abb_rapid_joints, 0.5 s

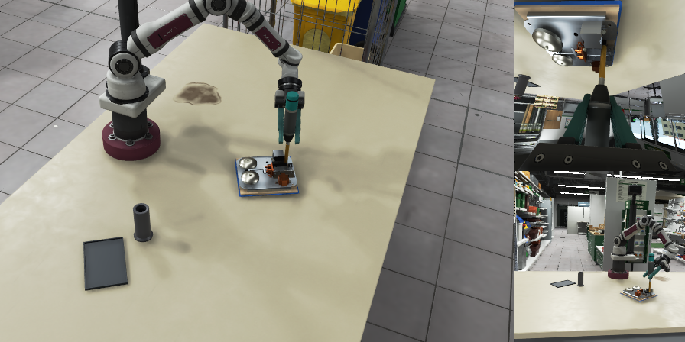R joints -31 50 86 -83 84 111, 473 57 898, 31 -76 -58, 93 37 2, 33. Camera 786 -1160 1820, -24 73 -64, 93 36 7
MoveAbsJ [-31.3,50.0,86.2,-83.1,83.9,110.9], vmax, fine, tool0;
g_MoveTo 32.9;

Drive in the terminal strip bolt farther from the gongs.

MoveAbsJ [-31.4,50.0,85.8,-83.2,84.8,109.8], vmax, fine, tool0;
g_MoveTo 0.0;
